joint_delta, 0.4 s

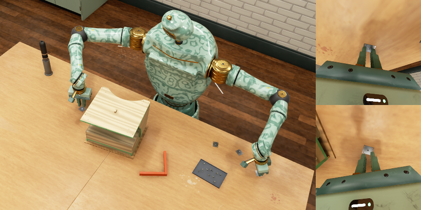R joints 109 69 -102 108 -122 100 -13, 495 -370 35, -4 -2 -100, 35 -94 1, 14. L joints 102 91 -99 95 -137 104 -86, 397 613 16, -14 24 -96, -86 -50 0, 14. Torso joints 174. Camera 1436 442 1442, -61 -24 -75, -45 89 8

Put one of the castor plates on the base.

L501502502501498504497486
